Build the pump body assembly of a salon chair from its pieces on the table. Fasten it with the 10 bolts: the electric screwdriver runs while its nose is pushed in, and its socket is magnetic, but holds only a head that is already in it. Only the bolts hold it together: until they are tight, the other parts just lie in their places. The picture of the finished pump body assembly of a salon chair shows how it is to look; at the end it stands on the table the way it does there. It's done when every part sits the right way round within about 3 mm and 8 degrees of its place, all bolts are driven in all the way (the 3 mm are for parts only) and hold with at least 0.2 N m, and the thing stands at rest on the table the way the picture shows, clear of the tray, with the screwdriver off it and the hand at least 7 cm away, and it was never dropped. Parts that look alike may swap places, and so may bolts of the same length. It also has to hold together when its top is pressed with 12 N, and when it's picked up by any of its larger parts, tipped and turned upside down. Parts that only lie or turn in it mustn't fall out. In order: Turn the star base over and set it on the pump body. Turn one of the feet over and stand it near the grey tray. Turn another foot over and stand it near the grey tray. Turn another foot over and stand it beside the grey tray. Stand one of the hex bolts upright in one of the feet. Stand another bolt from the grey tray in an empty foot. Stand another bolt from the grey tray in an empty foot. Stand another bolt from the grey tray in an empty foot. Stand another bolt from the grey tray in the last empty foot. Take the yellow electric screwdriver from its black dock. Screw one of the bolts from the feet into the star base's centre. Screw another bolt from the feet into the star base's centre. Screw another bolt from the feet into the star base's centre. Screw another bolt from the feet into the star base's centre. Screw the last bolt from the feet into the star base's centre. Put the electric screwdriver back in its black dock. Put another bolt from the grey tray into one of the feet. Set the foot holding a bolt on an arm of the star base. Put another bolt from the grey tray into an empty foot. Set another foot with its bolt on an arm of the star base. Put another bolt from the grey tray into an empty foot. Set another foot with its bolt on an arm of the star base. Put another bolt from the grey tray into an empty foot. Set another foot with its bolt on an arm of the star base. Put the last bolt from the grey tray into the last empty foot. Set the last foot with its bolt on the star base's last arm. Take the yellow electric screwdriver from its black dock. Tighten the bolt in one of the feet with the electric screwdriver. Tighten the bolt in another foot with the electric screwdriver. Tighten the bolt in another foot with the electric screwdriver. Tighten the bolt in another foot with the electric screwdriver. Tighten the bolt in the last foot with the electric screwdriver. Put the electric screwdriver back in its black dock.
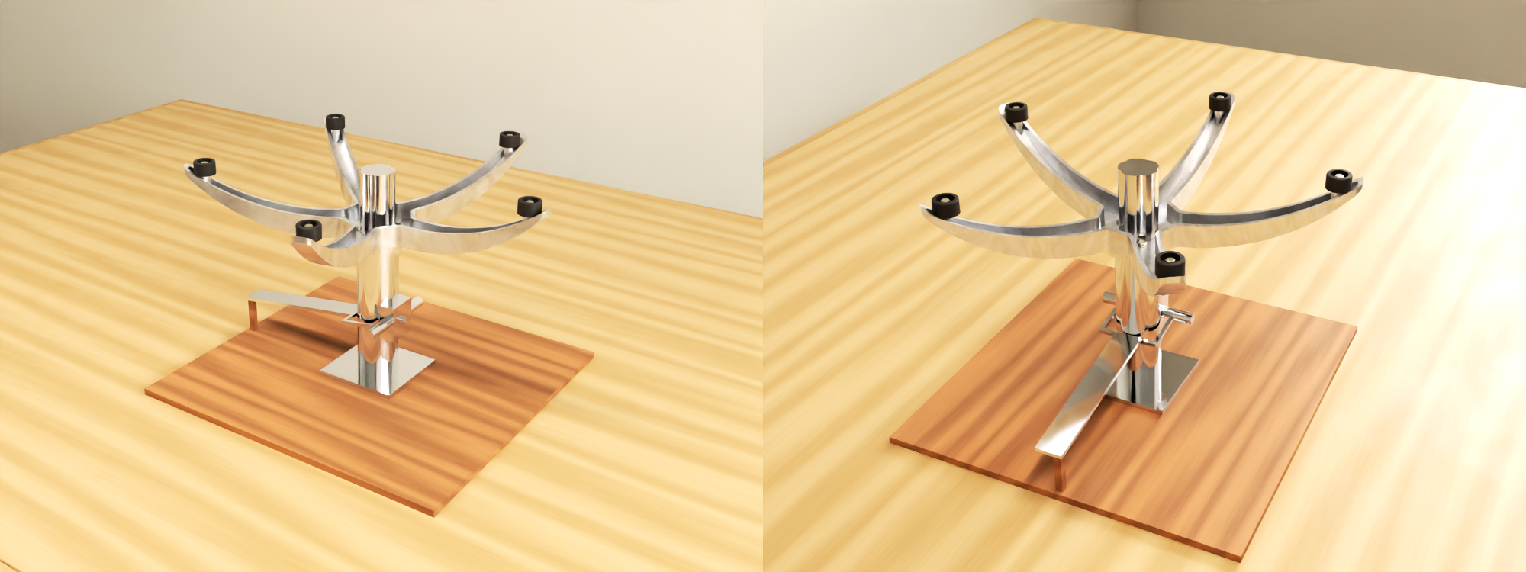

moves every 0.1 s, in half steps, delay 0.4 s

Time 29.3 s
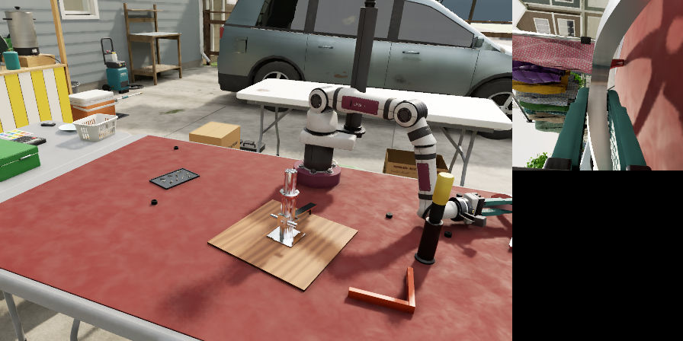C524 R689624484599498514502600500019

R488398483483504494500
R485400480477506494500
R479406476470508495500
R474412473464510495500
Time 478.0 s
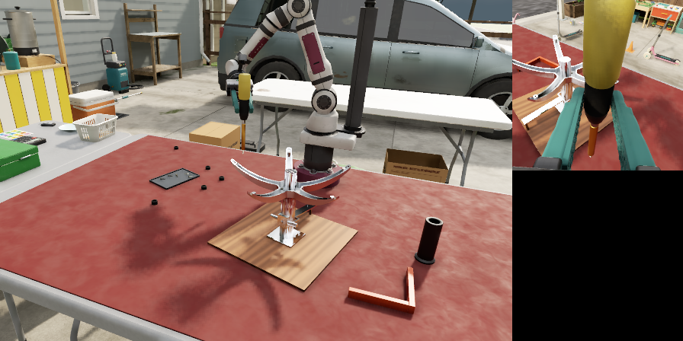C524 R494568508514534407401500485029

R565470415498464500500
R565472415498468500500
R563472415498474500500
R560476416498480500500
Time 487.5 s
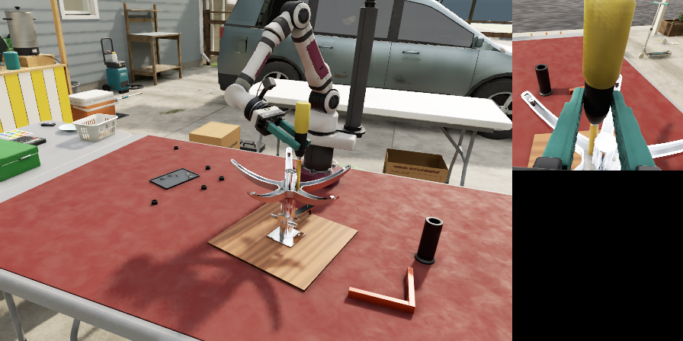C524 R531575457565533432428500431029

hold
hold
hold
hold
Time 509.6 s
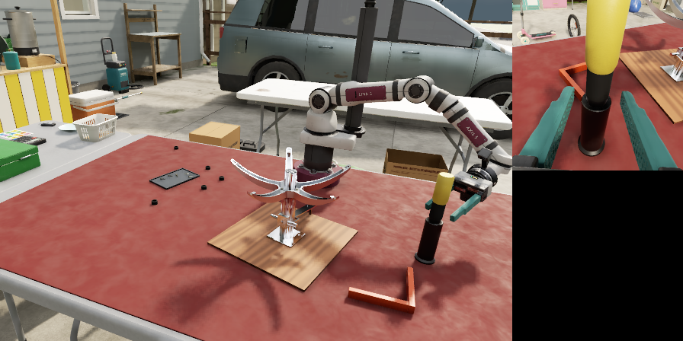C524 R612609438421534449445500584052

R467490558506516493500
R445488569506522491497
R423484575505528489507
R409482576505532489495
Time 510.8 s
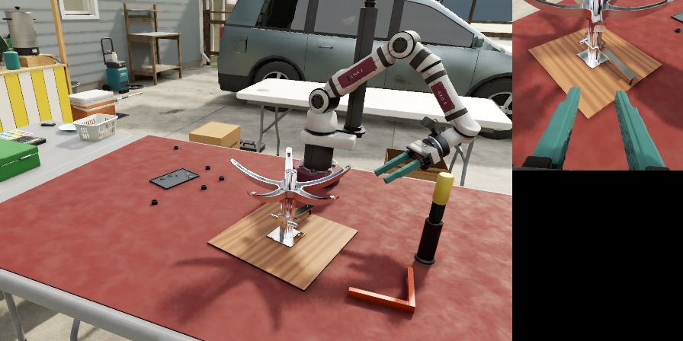C524 R585601470415550483482503598039

R415498582485568484500
R421502585483574485496
R433502584481576485500
R445504579481578487500
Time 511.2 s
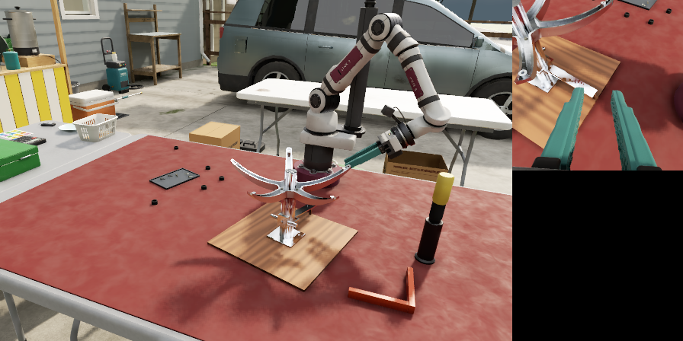C524 R562598486422561515524507597027

R456506569478580488500
R465508557478580490496
R472510545477580492500
R475510533477580494500
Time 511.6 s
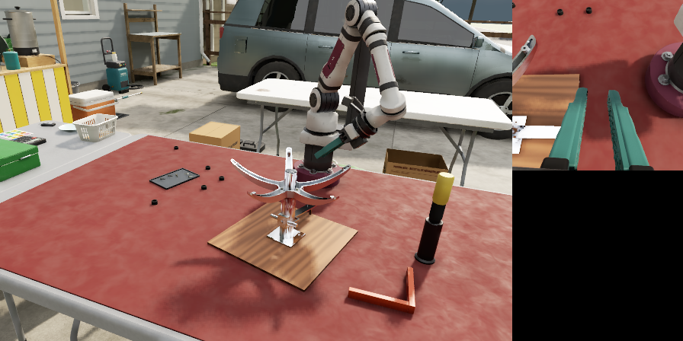C524 R547598503445573541569513571023

R476510523476580498500
R473508516477580500500
R471508509477580500500
R466506504477580502496
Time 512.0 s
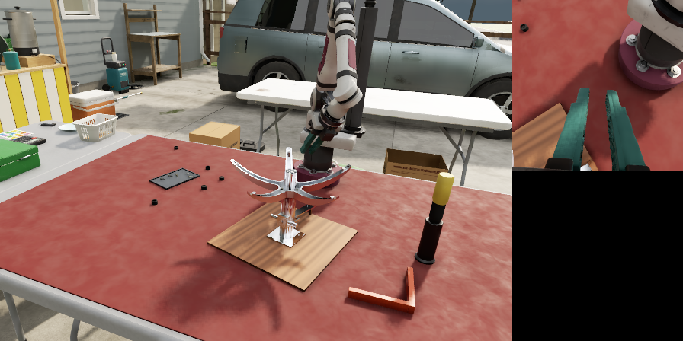C524 R539600514478583551597513521019

R459504500478580505500
R451504498478580507493
R438506499479580509500
R428506500481580510500
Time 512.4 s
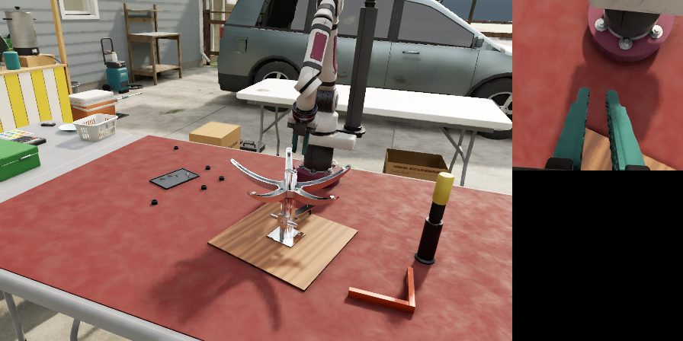C524 R535602517503590543595511470019

R417506504483580512500
R405506509484580513500
R395508523486578513500
R390512534490574514503
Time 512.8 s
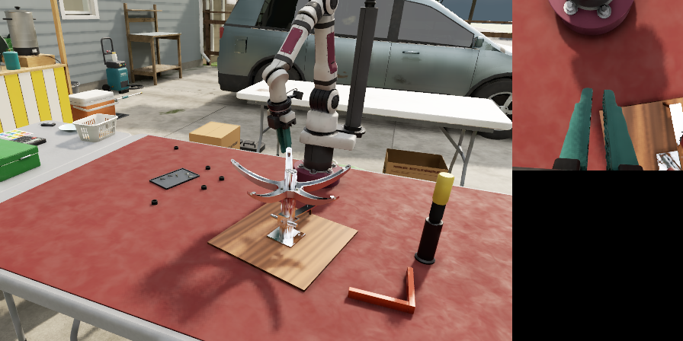C524 R523603518520596518557504418012

R390516544495566513500
R390518551497558512500
R393522557499548512495
R397526563501540513500
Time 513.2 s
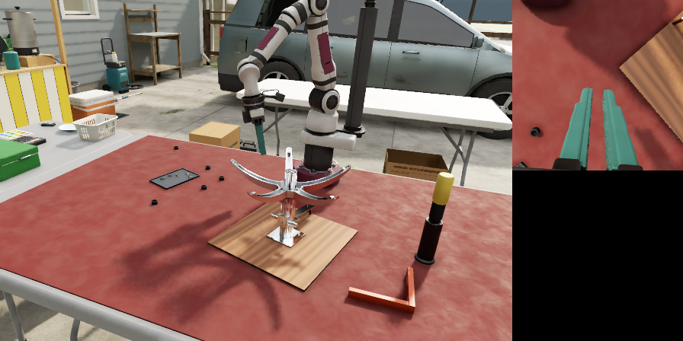C524 R504605521518598496505496400012

R401530566505532514500
R403536564507524514500
R402540562509514515500
R400542559512508517500
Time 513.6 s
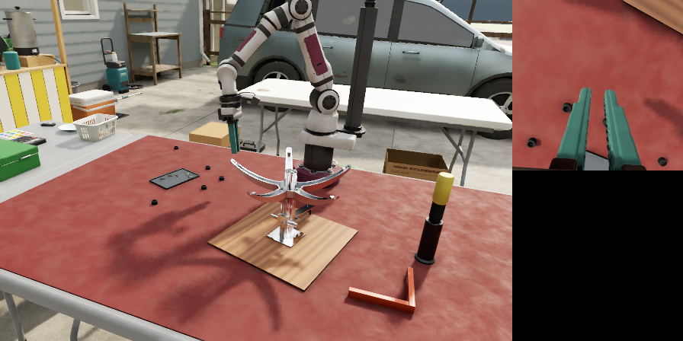C524 R486608530510599489471492405015

R400546553514500518500
R399548547516492518500
R408546537516488517500
R423542528515488516500
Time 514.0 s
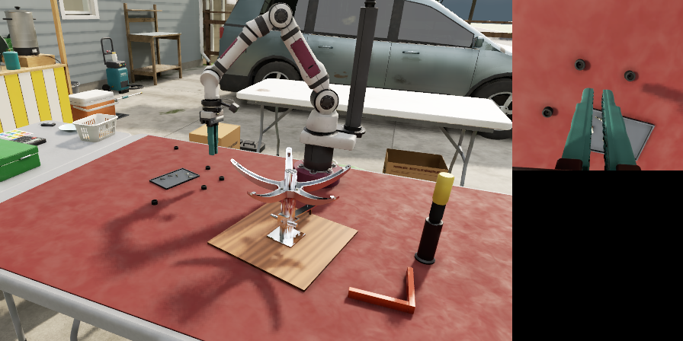C524 R464616544500600492455492411009

R441542520511488513500
R459542514508490510500
R475538508
R489528503
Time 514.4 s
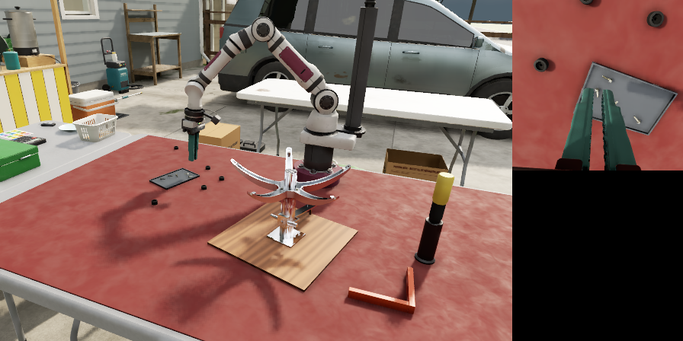C524 R445625553490599501460497408009

R498516501501500502500
hold
hold
hold
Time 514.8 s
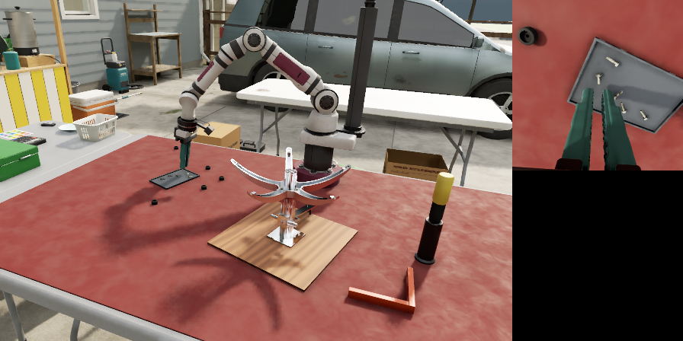C524 R438633555485599505465499406009

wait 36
R502502499
R509502496
R516504494
R521508491
R521512491
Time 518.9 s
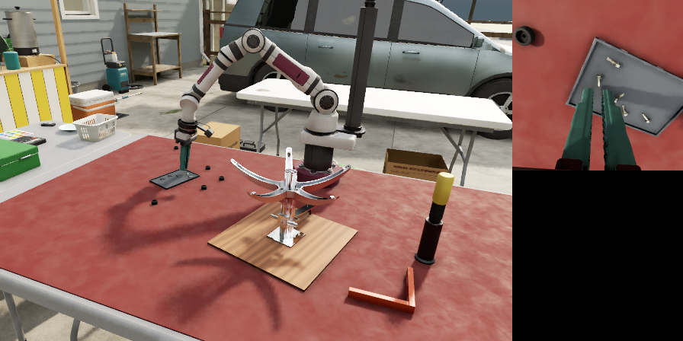C524 R438635555484599505465499406009

R512514495
R504514499
R502512500
R502508500
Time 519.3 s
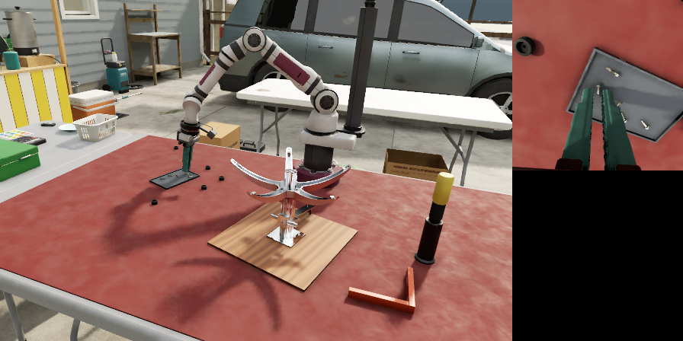C524 R441636554484599505465499406009

R500506500
R500506500
hold
hold
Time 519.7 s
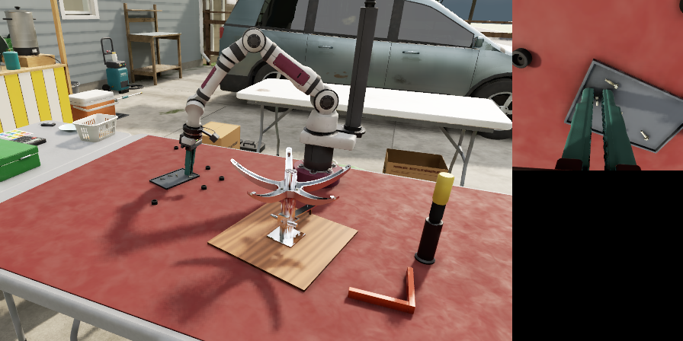C524 R442638553484599505465499406009

hold
R500502500500500500491
hold
hold
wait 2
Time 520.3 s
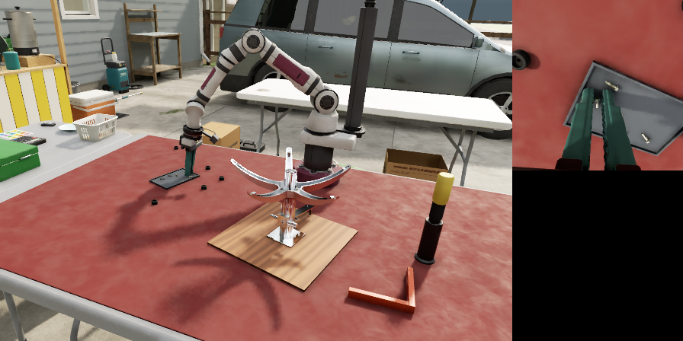C524 R442639553484599505465499406009

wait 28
R500498500
R500488500
R497478503
R493474513498502500500
R486474523494506499500
R477482535488514499500
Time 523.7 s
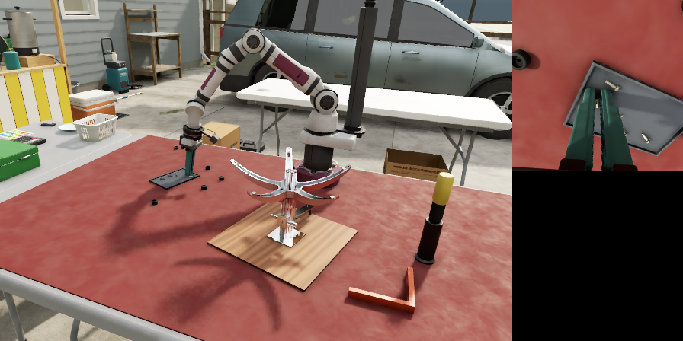C524 R442639553484599505465499406006

R473488543482520499500
R473494541477526500500
R474496537475528500500
R478498531473530499500
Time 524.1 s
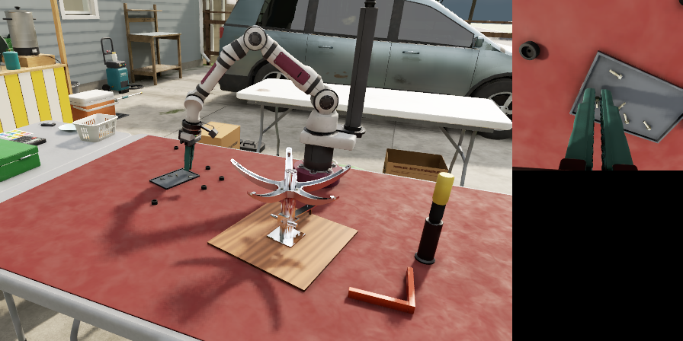C524 R441634556485599504463498407006

R480496530473530499500
R482496531473530499500
R482496531473530499500
R482496531473530499500
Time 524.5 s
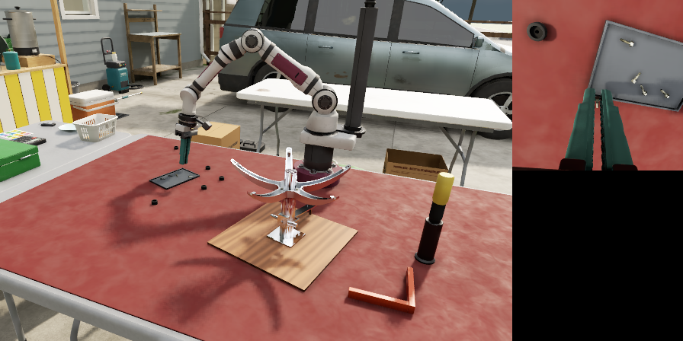C524 R436633563485599493450486414006

R480496532473530499500
R481496532473530499500
R483496533473530499500
R483496533473530501500
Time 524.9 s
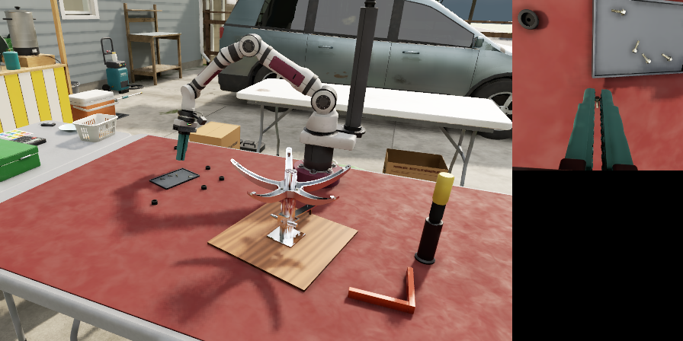C524 R432632569483596477433472431006

R481496532473530501500
R483496533471530499500
R485496535473530499500
R484496537473530499500
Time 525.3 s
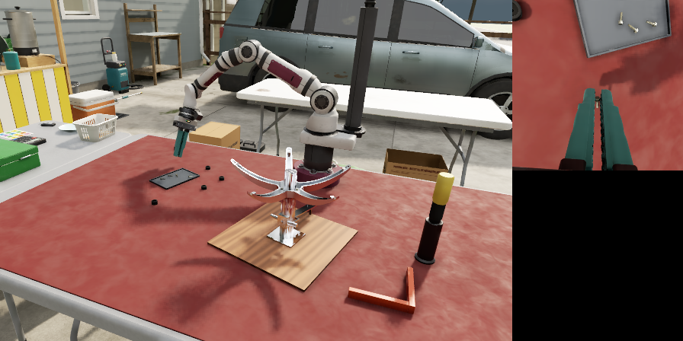C524 R429632576477590462419461456006

R485496535473530499500
R485496535473530499500
R485494535473532499500
R484494537473532499500
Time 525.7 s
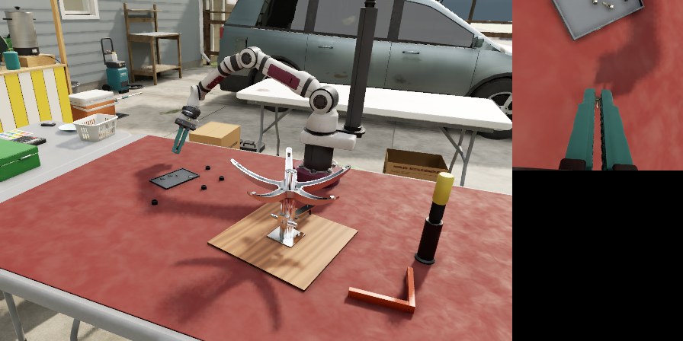C524 R425631583468581451412455483006

R486496538473530499500
R486496538473530499500
R488494538471530499500
R488494540473530499500
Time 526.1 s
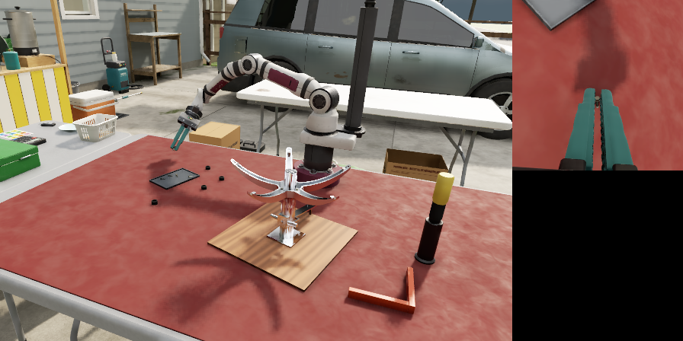C524 R422630590457571444411455511006

R488496538473530499500
R490496539473532499500
R490496539473532499500
R490494541473530499500
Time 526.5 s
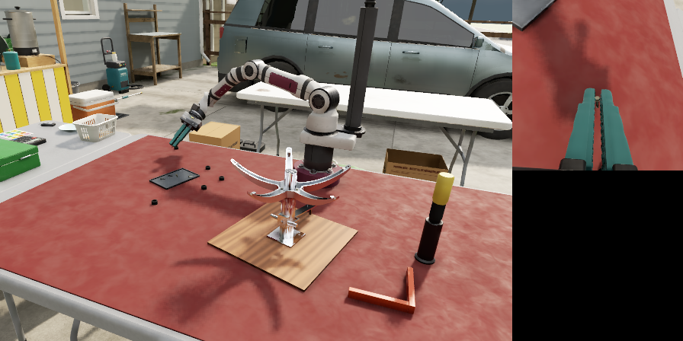C524 R420629596447562442415460535006

R492496541473530499500
R494496542473530499500
R491496543473530499500
R492498548473530499500
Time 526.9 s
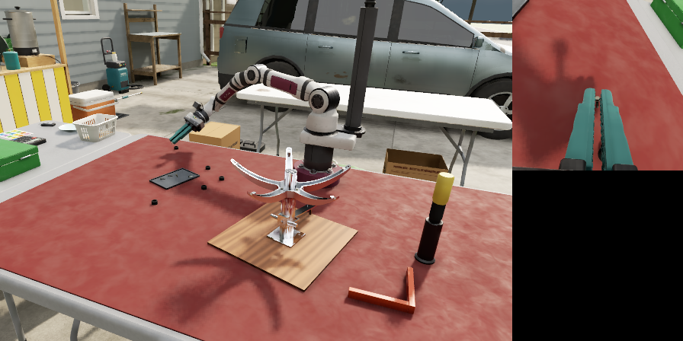C524 R417628605434550444427472562006

R494498550474530498500
R493500554478526498500
R493506554484520500500
R495514544490512499500
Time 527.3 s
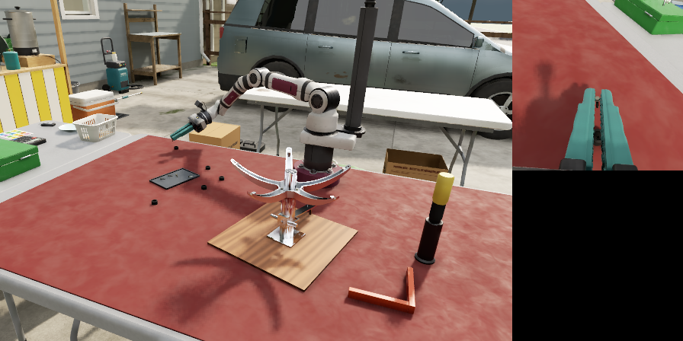C524 R416627613423540450441486580006

R497522530496508501500
R499526514
R499524504
hold
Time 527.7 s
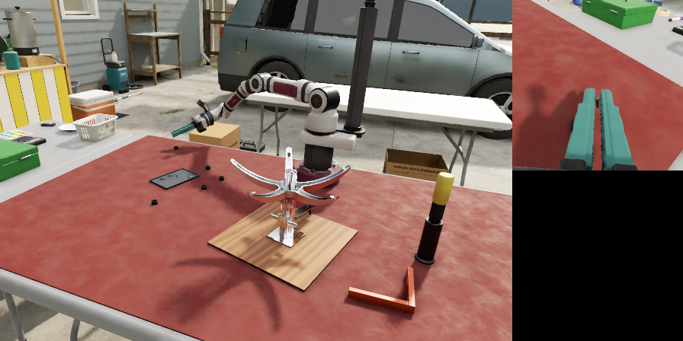C524 R414627624416533458456501590006

hold
hold
R500500500
hold
